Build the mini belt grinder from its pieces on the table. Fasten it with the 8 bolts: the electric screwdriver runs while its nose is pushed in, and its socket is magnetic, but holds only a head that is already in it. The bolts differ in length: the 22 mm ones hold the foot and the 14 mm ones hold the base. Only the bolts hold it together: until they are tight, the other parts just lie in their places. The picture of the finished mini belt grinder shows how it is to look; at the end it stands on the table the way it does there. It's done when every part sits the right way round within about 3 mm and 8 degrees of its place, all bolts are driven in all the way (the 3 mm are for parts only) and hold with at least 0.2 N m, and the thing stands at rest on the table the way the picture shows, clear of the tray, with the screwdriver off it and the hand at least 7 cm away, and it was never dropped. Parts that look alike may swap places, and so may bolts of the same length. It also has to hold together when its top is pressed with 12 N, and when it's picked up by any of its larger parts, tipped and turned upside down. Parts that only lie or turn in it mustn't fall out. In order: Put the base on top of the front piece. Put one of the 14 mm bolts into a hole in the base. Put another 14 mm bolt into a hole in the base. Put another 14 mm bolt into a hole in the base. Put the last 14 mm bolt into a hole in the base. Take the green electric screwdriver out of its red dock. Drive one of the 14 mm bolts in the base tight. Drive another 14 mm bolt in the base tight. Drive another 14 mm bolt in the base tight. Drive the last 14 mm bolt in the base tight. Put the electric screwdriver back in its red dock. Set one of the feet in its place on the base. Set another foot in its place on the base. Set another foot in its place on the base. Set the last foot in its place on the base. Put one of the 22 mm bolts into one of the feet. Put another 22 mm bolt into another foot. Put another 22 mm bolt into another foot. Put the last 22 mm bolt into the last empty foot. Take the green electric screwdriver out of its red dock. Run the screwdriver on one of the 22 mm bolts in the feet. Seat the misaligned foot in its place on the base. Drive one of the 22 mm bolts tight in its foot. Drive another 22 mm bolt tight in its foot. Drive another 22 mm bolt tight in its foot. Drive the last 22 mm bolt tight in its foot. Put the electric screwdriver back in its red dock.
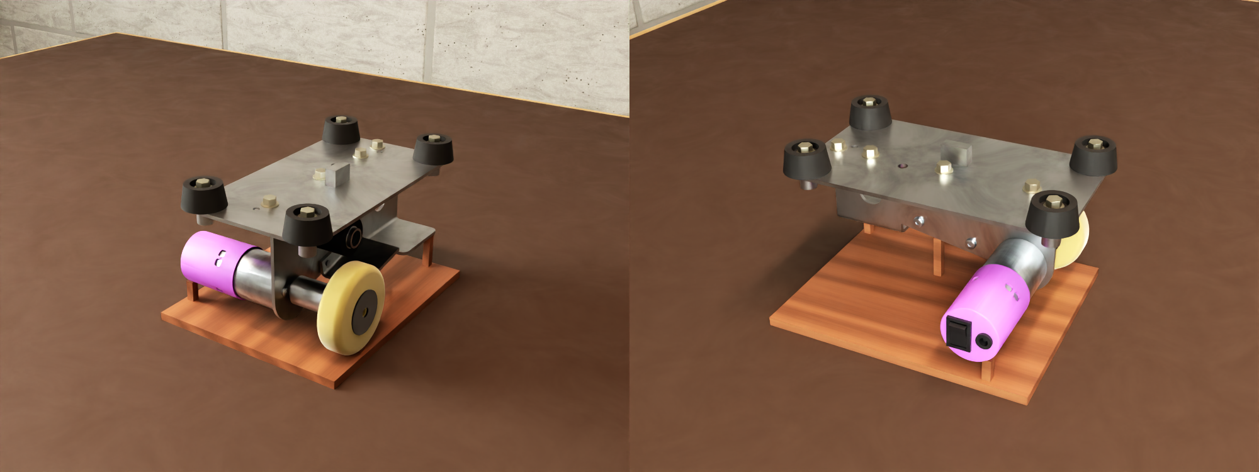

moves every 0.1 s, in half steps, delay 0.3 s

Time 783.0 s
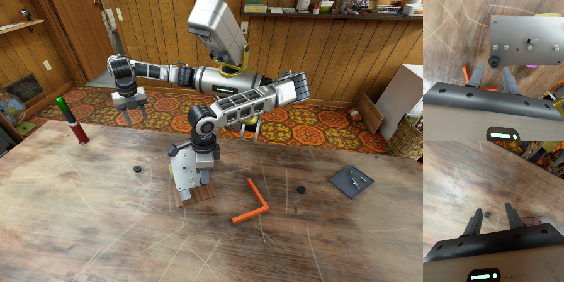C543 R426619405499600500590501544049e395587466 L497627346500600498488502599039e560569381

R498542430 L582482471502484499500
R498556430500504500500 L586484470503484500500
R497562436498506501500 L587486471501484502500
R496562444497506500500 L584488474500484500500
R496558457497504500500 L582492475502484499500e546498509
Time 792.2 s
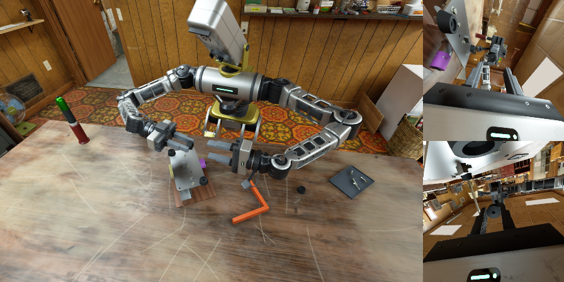C543 R484613366592511463537500593028e402624448 L498611361405502532498400500046e611602382

hold
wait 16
L498500501
L493500503
L485500504
L479500509499498498500
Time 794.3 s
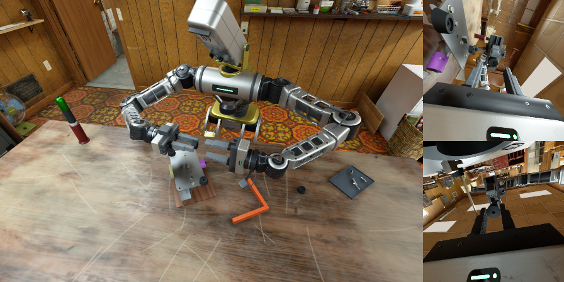C543 R488611365595501468532500595028e404628445 L496611362405500532500400500046e610602381

L473500511
L472500512499498498500
L473500511
L478498507
L482500507
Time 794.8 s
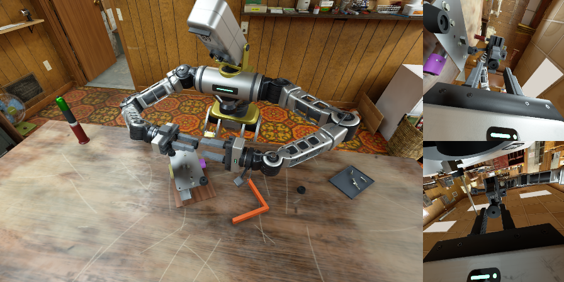C543 R488611365595501468532500595028e404628445 L492611364405501531499400500046e608602380

L488502504
L493500503
hold
L498500501
L500500500500500500460
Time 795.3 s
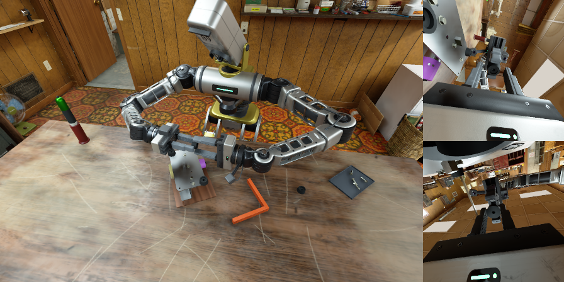C543 R488611365595501468532500595028e404628445 L487611366405502530498400500046e605602378

L500500500500500500460
L500502500500500500490
L500502500500500500490
L500500500500500500490
L500500500
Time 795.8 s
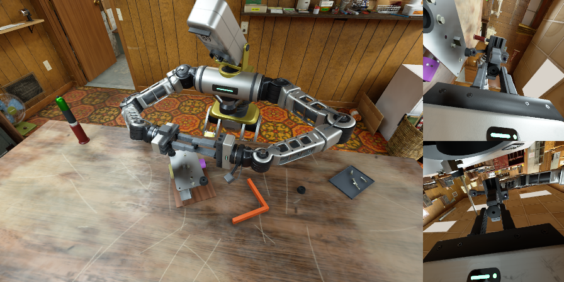C543 R488612365595501468532500595028e404628445 L486611366405501530499400500028e604602378

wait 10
R500498500500500500516
hold
hold
hold
hold
hold
hold
hold
hold
R494502502
R485502504
R471500508
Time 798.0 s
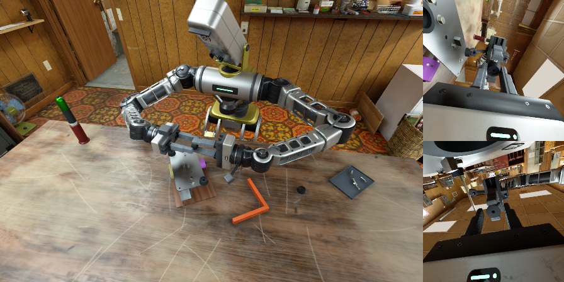C543 R488611365595501468532500595044e404628445 L486611366405502530499400500028e604602378

R459498512
R451500516
R453500517
R463500512
R479500506
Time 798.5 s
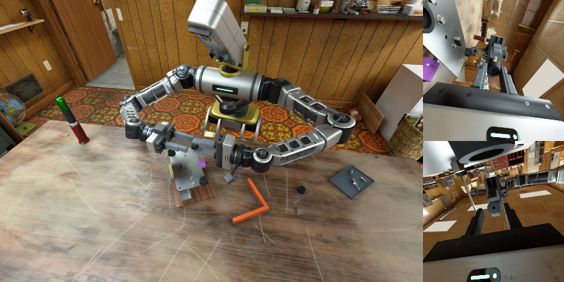C543 R483611367595501468532500595044e402628449 L486611366405502530499400500028e604602378

R491500502
hold
hold
hold
hold
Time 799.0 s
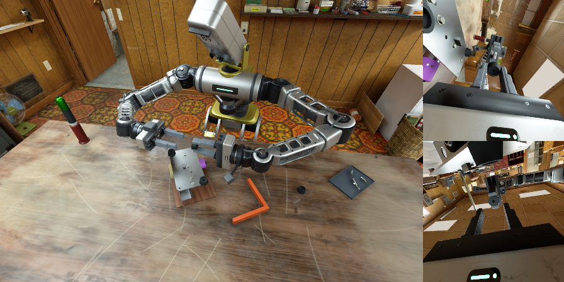C543 R475611370595501468532500595044e400628454 L486611366405502530499400500028e604602378

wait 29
R497500502500500503500 L498502501499500496500
R492504506502500509500 L498506507497504490500
R481508518506500521500 L492508516491510476500
R465512533512500537500 L489514524484518461500
R449512546517500550500 L488518530476524448500
R437514550522500559500 L492524535470526440500
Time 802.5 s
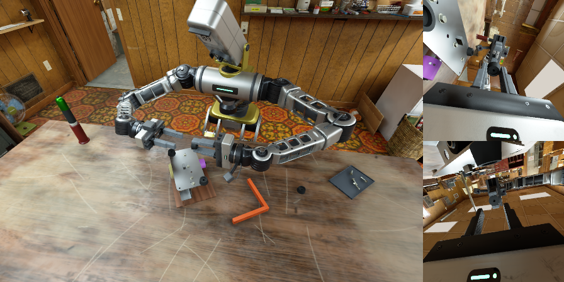C543 R473612371595506468532500595044e399626454 L486612367406507532493400502028e604601378

R430514553523500564500 L495526535463528435500e415382519
R424516558524500568500e491436520 L495526532460528434500
R422514560523500571500 L494524531457528437500
R424510558522500569500 L494522528457526442500
R425510557522500567500 L495526522455526447500e397442554
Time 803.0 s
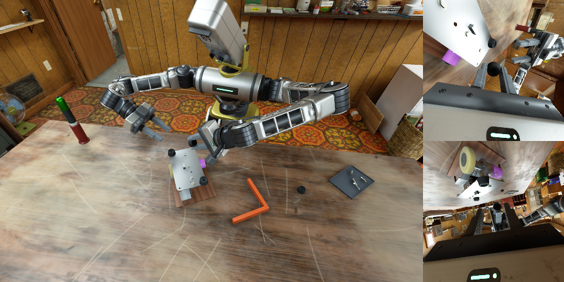C543 R458616383579556473532500595044e394611462 L483618376433561542449420533028e589575379

R427508556523498564500e503464495 L493524521452528449500
R430506553521498562500 L495526519454526455500e402458566
R433504551521498558500e504468499 L496524514458522464500
R444504542517498547500 L499524508469516474500
R463500527512498531500e502476503 L498514504483510485500
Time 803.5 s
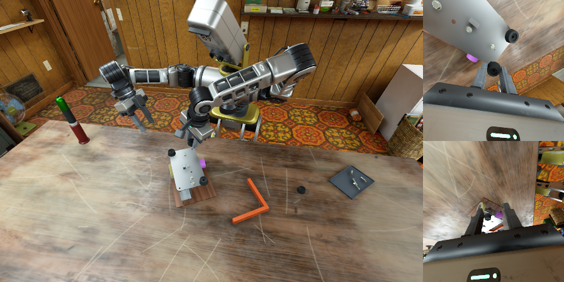C543 R437618399531594489533500595044e394599464 L482624382483597518435475571028e561554391

R481502515507498518500 L500512503493504495500
hold
R498502501501500502500 L501502502500500500500
R500500500 L500500500
hold
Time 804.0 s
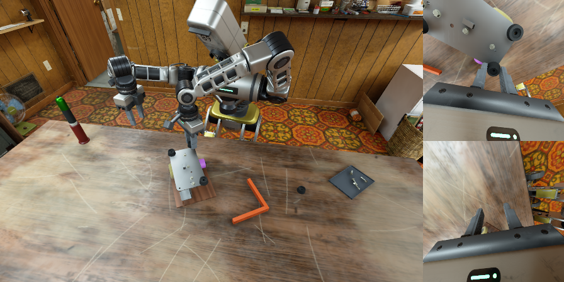C543 R426618407500600499532500595044e394593465 L481629384500600499440501580028e547550401

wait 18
L500506500
L500512500
L501518502500500497500
L501518502
L500516500
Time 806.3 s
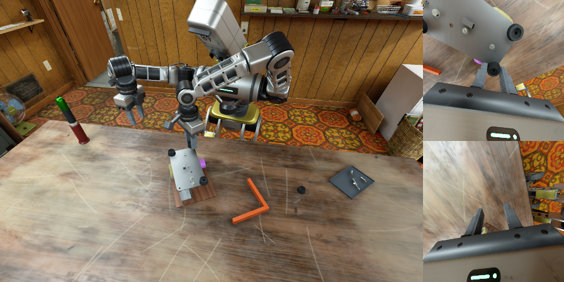C543 R426618407500600500532500595044e394593465 L482629384500600499440501580028e547550401

L499512498
hold
L500504500
hold
hold
